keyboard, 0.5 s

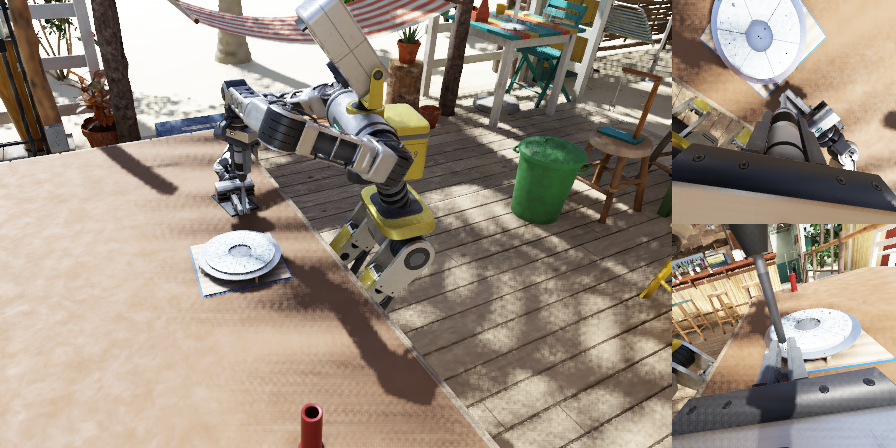R -236 792 1249, 41 13 -90, -91 0 -41, 10. L -233 650 1240, 0 100 0, -81 0 59, 33. Base. Camera 873, 2 55 83, 100 -4 0

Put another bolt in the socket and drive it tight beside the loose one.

R> a4 f1 w8 j1 x1 L> d1 x10
